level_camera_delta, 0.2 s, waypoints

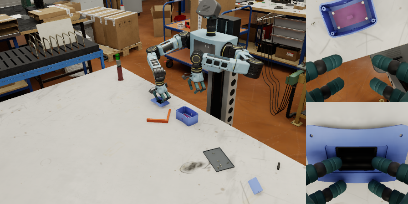R 9 919 1561, 7 100 5, -58 0 81, 35, tips 19 -26 110, 19 26 110, -19 23 109, -19 -22 109. L 210 762 1378, 0 100 0, -31 0 95, 36, tips 19 26 110, 19 -26 110, -19 -25 110, -19 26 110. Base. Camera 929, -3 51 86, 100 6 0

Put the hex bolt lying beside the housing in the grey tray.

R500500500500500500501t500500500i500501500m500503500r500497501 L500500500500500500501t500501501i500499501m500501500r500500500 B500500500
